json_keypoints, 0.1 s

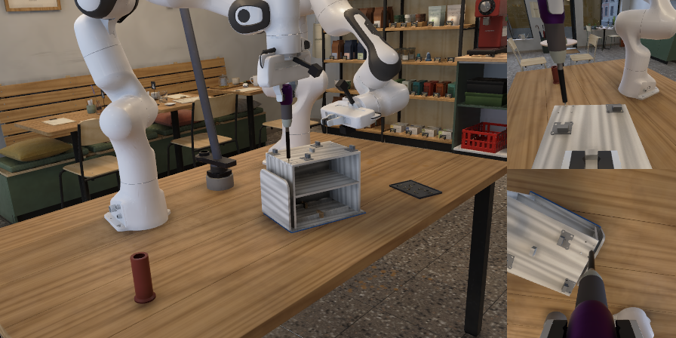R 449 -113 1144, 0 1 -100, 14 -99 -1, 36. L 450 64 1039, -33 -93 -16, -94 34 0, 10. Camera 1325 -1063 1343, -70 65 -30, 69 72 -6
{"right": {"points": [449.6, -113.6, 1264.0, 445.4, -84.6, 1144.2, 453.3, -140.5, 1143.7]}, "left": {"points": [490.5, 175.0, 1058.1, 436.5, 68.6, 1038.6, 464.3, 58.6, 1038.6]}}

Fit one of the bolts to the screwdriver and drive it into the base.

{"right": {"points": [447.3, -113.7, 1262.4, 444.5, -90.4, 1142.4, 451.1, -136.6, 1142.4]}, "left": {"points": [490.5, 174.9, 1058.0, 436.4, 68.5, 1038.7, 464.4, 58.4, 1038.6]}}
